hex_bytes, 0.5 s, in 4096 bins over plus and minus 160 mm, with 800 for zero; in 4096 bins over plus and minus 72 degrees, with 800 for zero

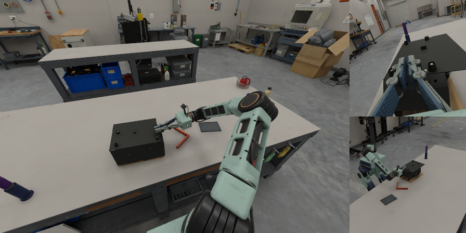R -89 512 499, -92 9 -38, -38 0 92, 5. Base. Camera 691, 0 65 76, 100 0 0

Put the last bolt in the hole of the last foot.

A0E7B6AB98925C676DFFB800800800
